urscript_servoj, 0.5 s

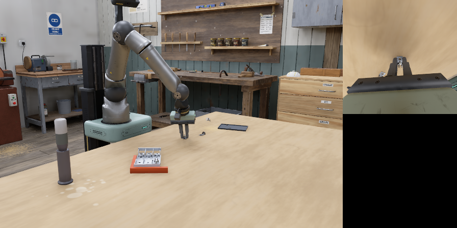R joints 36 35 44 121 -15 37 -102, 457 53 17, -7 25 -97, -89 -45 -5, 13. Torso joints 407. Base. Camera 1261 -1090 430, -60 77 -22, 79 61 0
servoj([0.6312, 0.6133, 0.7597, 2.1039, -0.2606, 0.6390, -1.7858])
rq_move(224)
set_torso([0.407])
set_base([0.000, 0.000, 0.0000])

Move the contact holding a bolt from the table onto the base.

servoj([0.6188, 0.6011, 0.7972, 2.0742, -0.3320, 0.7272, -1.9019])
rq_move(157)
set_base([0.000, 0.000, 0.0003])
